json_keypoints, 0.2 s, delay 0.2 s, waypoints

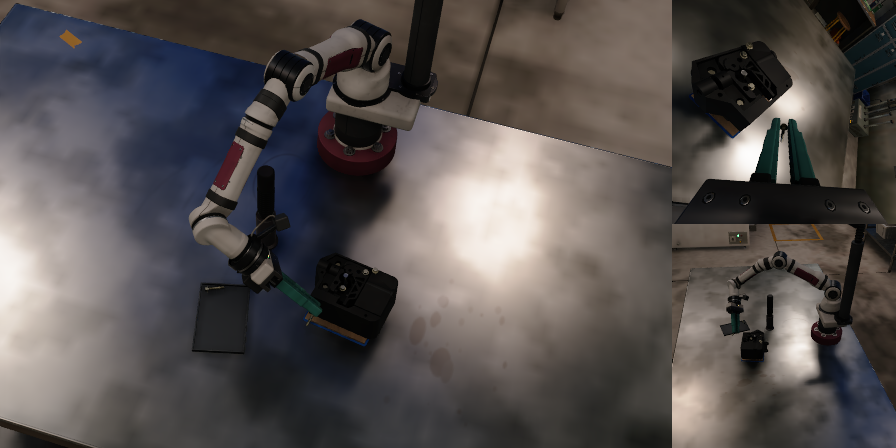R 490 52 116, 2 78 -63, 78 38 50, 11. Camera 1371 277 1568, -59 -13 -80, -29 96 5
{"arm": {"points": [487.3, -41.1, 191.7, 477.9, 46.3, 108.6, 501.9, 58.1, 123.9]}}

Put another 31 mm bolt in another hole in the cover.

{"arm": {"points": [488.6, -20.0, 190.0, 473.3, 81.5, 127.0, 491.1, 86.7, 134.3]}}
